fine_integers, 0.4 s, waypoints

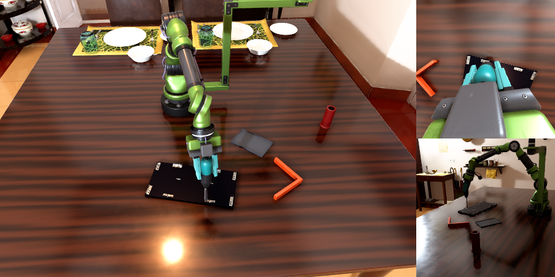R 549 83 165, 35 5 -94, 15 -99 1, 40. Camera 1111 41 865, -71 6 -70, 9 100 0
54896,8349,16502,-30608,-2405,-5584,3957

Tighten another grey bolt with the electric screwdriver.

54866,8608,16475,-30586,-2387,-5576,2962
